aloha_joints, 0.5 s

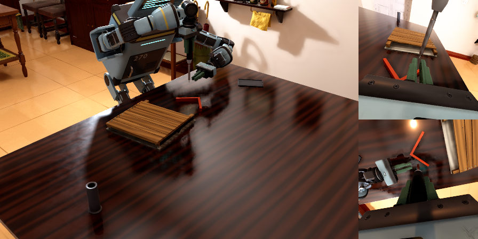R joints 149 8 -84 72 -69 106 59, 520 -4 289, 1 0 -100, 17 -99 0, 29. L joints 92 48 -66 111 -58 29 -52, 520 39 119, 17 -96 -21, -98 -18 3, 8. Torso joints 287. Base. Camera 1921 -1150 920, -69 53 -50, 61 79 0
[1.608, 0.843, -1.159, 1.936, -1.014, 0.498, -0.902, 0.07, 2.602, 0.134, -1.461, 1.259, -1.208, 1.844, 1.025, 0.27, 0.287, 0.000, 0.000, 0.000]

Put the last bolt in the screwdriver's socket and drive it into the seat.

[1.949, 1.054, -1.286, 1.914, -1.066, 0.890, -0.535, 0.08, 2.612, 0.327, -1.457, 1.467, -1.174, 1.852, 1.046, 0.00, 0.287, 0.000, 0.000, 0.000]
